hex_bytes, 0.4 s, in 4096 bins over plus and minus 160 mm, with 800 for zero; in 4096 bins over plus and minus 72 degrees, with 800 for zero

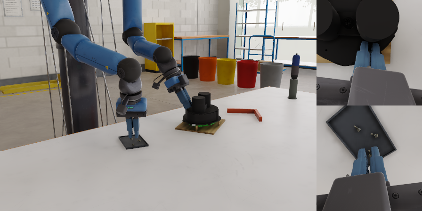R -87 345 957, 1 98 19, 100 0 -6, 9. L 114 302 1157, 44 85 -28, -54 0 -84, 6. Base. Camera 389, 0 25 97, 100 1 0

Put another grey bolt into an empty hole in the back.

800800800800800800E5C7E1800802800800800FFF800800800
